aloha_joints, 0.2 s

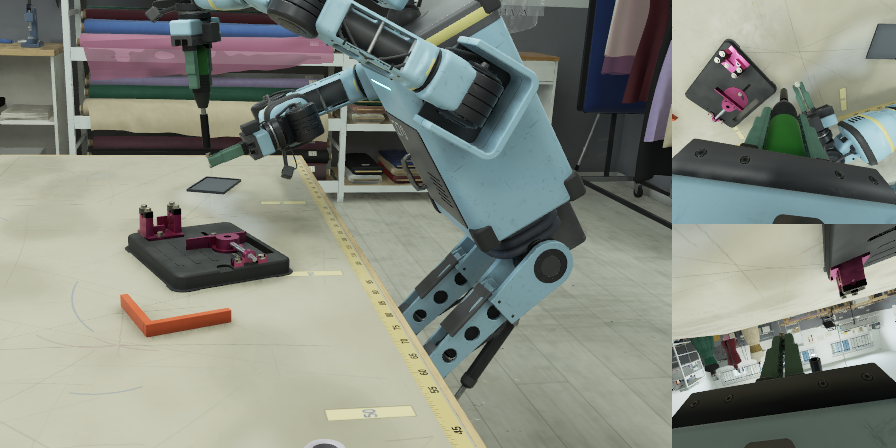R joints 95 26 -86 130 -3 -98 -93, 514 -47 138, 92 10 -37, -9 99 5, 5. L joints 148 1 -100 60 -58 99 26, 541 -11 306, -8 0 -100, -54 -84 4, 36. Torso joints 348. Base. Camera 567 1636 488, -18 -94 -28, -98 18 4
[2.591, 0.026, -1.749, 1.050, -1.013, 1.724, 0.448, 0.32, 1.649, 0.461, -1.509, 2.272, -0.055, -1.702, -1.627, 0.04, 0.348, 0.000, 0.000, 0.000]

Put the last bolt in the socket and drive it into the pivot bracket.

[2.593, 0.026, -1.748, 1.050, -1.012, 1.725, 0.449, 0.00, 1.651, 0.389, -1.567, 2.220, -0.178, -1.700, -1.628, 0.00, 0.348, 0.000, 0.000, 0.000]
